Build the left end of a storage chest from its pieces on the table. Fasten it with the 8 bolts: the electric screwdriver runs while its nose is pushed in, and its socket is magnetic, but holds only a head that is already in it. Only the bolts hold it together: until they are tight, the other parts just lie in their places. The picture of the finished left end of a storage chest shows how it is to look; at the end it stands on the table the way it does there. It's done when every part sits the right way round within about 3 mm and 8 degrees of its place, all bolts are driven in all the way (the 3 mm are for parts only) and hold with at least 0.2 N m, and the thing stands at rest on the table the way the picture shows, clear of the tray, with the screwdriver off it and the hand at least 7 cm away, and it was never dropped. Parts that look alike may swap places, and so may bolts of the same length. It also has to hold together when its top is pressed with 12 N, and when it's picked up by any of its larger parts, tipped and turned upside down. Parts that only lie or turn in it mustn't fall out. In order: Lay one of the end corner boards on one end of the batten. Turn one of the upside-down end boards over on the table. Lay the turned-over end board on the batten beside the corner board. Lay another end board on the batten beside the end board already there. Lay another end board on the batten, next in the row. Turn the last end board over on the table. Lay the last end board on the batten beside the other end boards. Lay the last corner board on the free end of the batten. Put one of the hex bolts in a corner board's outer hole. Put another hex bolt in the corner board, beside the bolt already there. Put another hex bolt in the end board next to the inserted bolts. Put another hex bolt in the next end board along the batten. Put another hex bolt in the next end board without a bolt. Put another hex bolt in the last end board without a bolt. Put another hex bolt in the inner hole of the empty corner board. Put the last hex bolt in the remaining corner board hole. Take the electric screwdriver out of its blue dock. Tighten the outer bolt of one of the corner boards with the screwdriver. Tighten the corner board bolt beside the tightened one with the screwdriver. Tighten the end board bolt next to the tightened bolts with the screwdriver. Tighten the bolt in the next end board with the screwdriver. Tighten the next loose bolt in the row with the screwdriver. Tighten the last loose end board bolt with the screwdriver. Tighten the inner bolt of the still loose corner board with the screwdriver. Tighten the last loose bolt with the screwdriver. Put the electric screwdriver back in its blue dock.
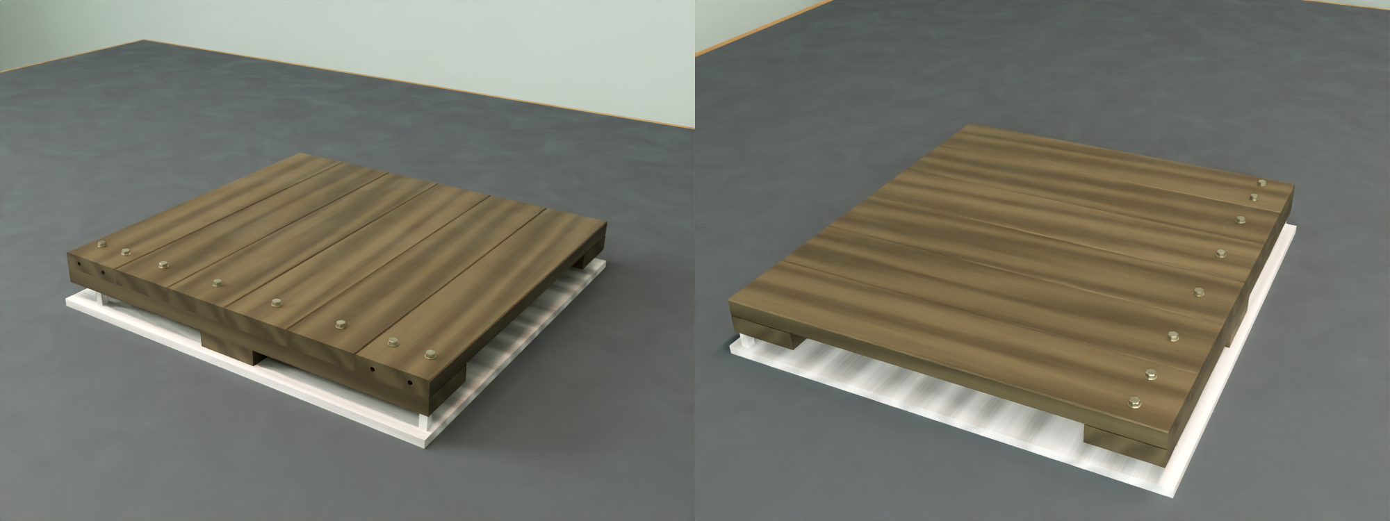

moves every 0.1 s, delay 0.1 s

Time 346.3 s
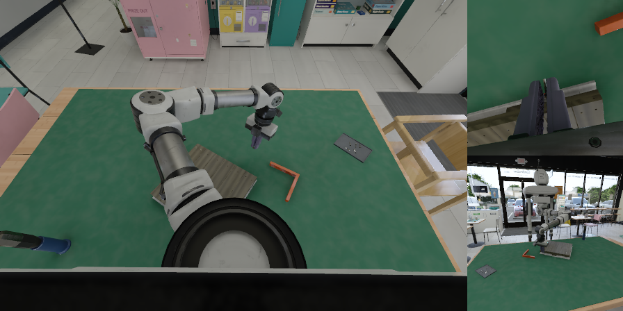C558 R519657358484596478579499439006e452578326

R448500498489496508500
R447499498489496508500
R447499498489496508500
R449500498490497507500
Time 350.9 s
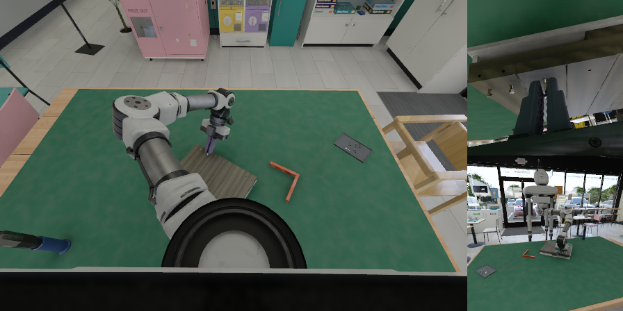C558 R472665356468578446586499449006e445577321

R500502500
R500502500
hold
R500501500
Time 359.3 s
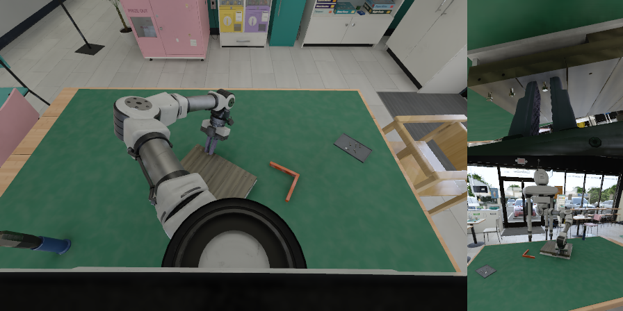C558 R472666356468578447586499449013e445578321

hold
hold
hold
R500498500
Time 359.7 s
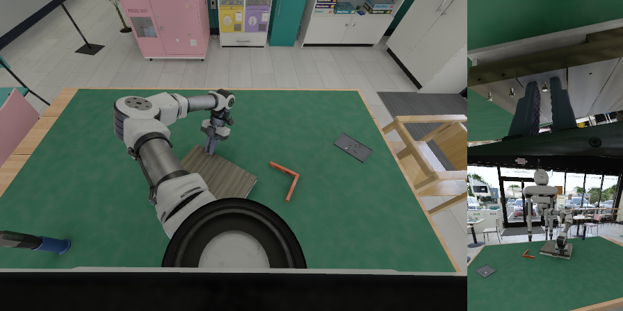C558 R472666356468578447586499449013e445578321

R500492500
R505486501501499499500
R515483502504498498500
R529485503507498496500
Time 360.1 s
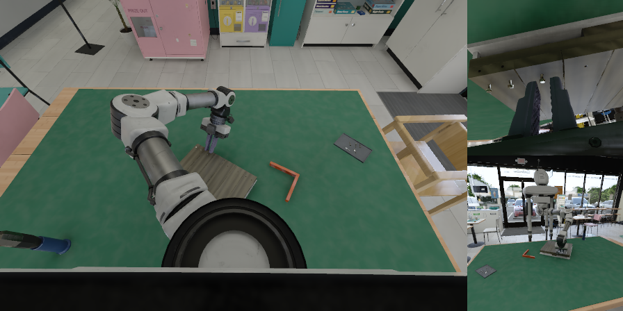C558 R474662357470579447586499449013e444576321

R542491505510497494500
R550497506512497493500
R553500506513497493500
R553500506513497493500
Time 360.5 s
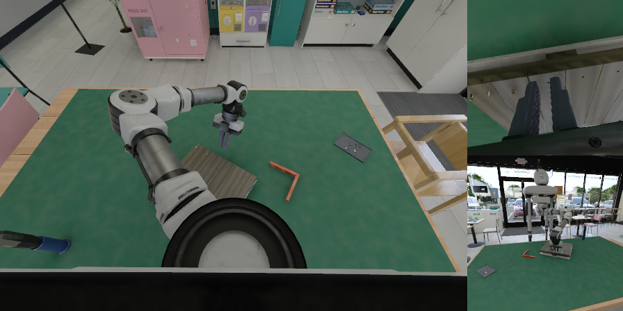C558 R491659359478588459588500452013e445573321

R553500506513496493500
R552500506513496493500
R552501507513496493500
R552501506513497493500
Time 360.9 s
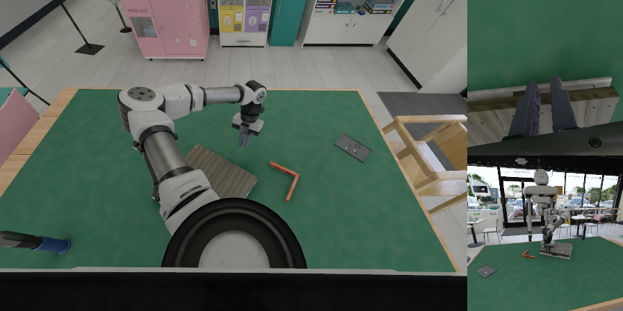C558 R512659361488596475590500457013e449574324

R552500506513497494500
R552500506514497494500
R553500507514496494500e521505512
R553500507514496494500
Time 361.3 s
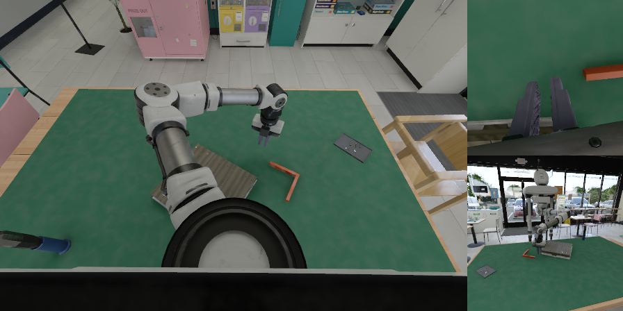C558 R534659364497600493592500461013e456574328

R554500507514497494500
R553501507514497495500
R553501506514497495500
R553501506514497495500
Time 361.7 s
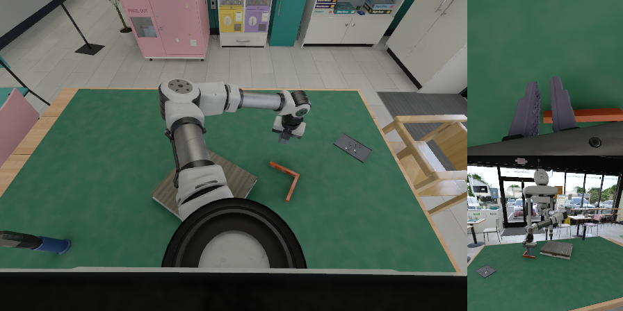C558 R555659367504599512594500466013e467576334

R553500506514497495500
R553500506514496495500
R552499506515496495500
R552499506515497495500
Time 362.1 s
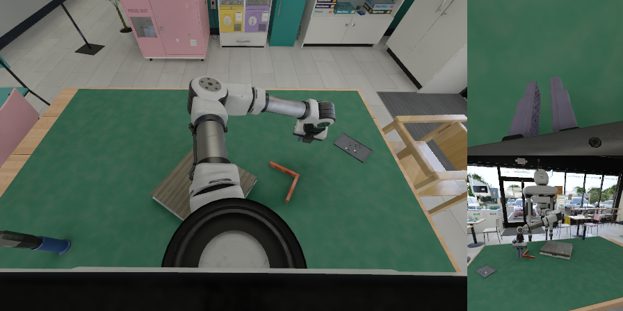C558 R577659369510595531595500470013e483577338

R552500506515497496500
R552501506514497496500
R552500506514497496500
R552500507515496497500
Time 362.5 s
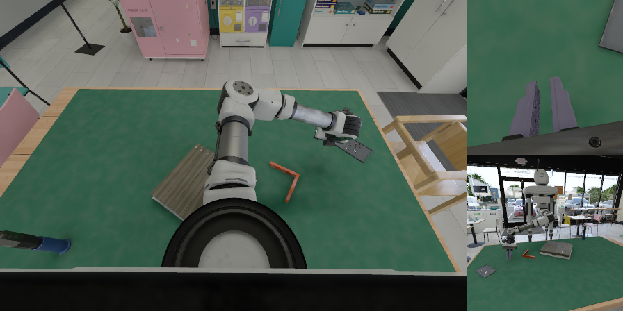C558 R598659371513586550597500474013e502581339

R552500506515496497500
R552500506515497497500
R552500507515497497500
R550499507515497497500
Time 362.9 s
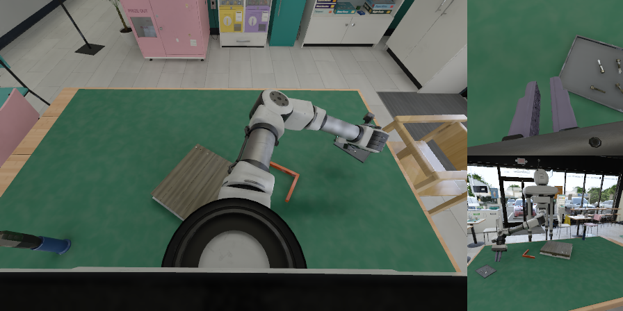C558 R620659374514573566598500479013e523585336

R545500506513497498500
R536504505511497498500
R526511504508498499500
R515519503505499499500
